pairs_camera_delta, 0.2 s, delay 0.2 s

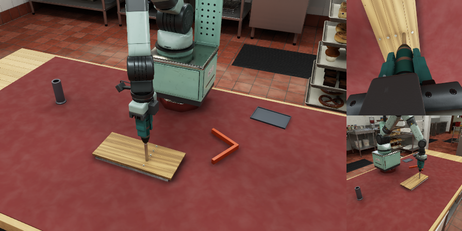R -91 45 1049, 0 81 59, -40 55 -74, 32. Camera 811, -1 -81 -59

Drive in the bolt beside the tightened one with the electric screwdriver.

position x=+0 y=+3 z=+3 rotation rx=-0.2 ry=+0.1 rz=-0.1 grip=-32
